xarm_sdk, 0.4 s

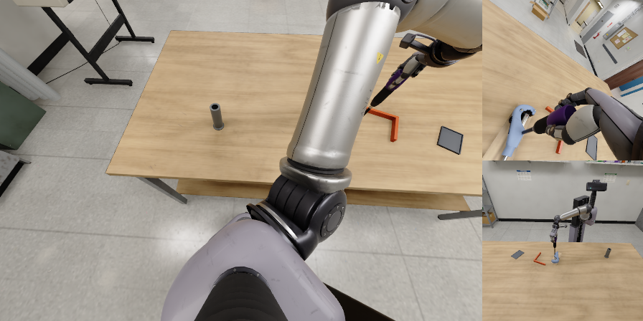R 128 -668 227, 7 5 -100, 25 -97 -3, 26, tips 13 18 105, 21 55 105, 6 58 105, -8 36 47. Base. Head -40 64. Camera 97 -42 559, 34 -28 -90, -64 -77 0
arm.set_servo_cartesian([127.9, -667.8, 227.2, -178.0, -4.8, 14.4])
arm.set_gripper_position(272)
arm.move_thumb(13.3, 17.9, 104.6)
arm.move_index(20.5, 54.8, 104.9)
arm.move_middle(5.8, 57.8, 105.2)
arm.move_ring(-8.3, 35.9, 46.7)
base.move(0.0, 0.0, 0.0)
head.move(-39.9, 64.0)

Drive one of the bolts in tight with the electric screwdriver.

arm.set_servo_cartesian([128.0, -668.2, 230.0, -177.9, -4.8, 14.3])
arm.set_gripper_position(116)
arm.move_thumb(16.3, 48.9, 93.6)
arm.move_index(17.1, 39.9, 99.1)
arm.move_middle(5.0, 43.0, 99.2)
arm.move_ring(-8.3, 35.1, 47.6)
base.move(-0.1, 0.0, 0.0)
